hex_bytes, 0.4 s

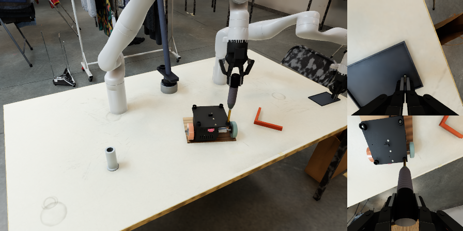R 241 479 900, 0 94 -34, 100 -1 -2, 33. L 908 759 1253, 0 100 0, 100 0 3, 2. Camera 787, 1 59 81, 100 -1 0

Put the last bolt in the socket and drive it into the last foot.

800800800800800800B91800800800800800800FFF
